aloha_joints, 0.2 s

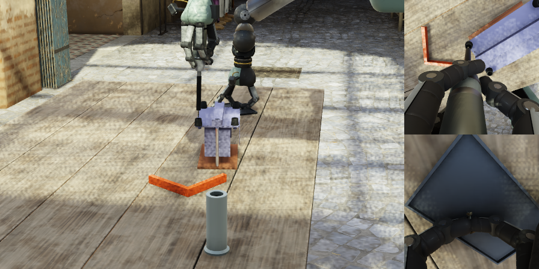R joints 52 58 -81 70 -58 -10 106, 494 -485 5, 4 -2 -100, 98 -17 4, 0, tips 0 -8 128, 23 90 139, 0 4 130, -23 97 134. L joints 105 23 -109 102 -75 11 -132, 509 98 280, 0 2 -100, -50 -87 -1, 24, tips 0 16 144, 23 5 143, 0 -26 148, -23 6 142. Torso joints 828. Camera 193 1647 568, 19 -94 -29, -98 -20 -1
[1.835, 0.409, -1.906, 1.787, -1.310, 0.186, -2.304, 0.19, 0.000, 0.016, 0.144, 0.023, 0.005, 0.143, 0.000, -0.026, 0.148, -0.023, 0.006, 0.142, 0.909, 1.019, -1.422, 1.214, -1.008, -0.182, 1.859, 0.00, 0.000, -0.008, 0.128, 0.023, 0.090, 0.139, 0.000, 0.004, 0.130, -0.023, 0.097, 0.134, 0.828]

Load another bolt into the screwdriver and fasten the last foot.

[1.850, 0.404, -1.931, 1.793, -1.286, 0.194, -2.295, 0.07, 0.000, -0.002, 0.136, 0.023, 0.006, 0.143, 0.000, -0.002, 0.140, -0.023, 0.007, 0.142, 0.906, 1.008, -1.425, 1.193, -1.006, -0.175, 1.850, 0.00, 0.000, -0.006, 0.127, 0.023, 0.094, 0.135, 0.000, 0.000, 0.127, -0.023, 0.095, 0.136, 0.832]
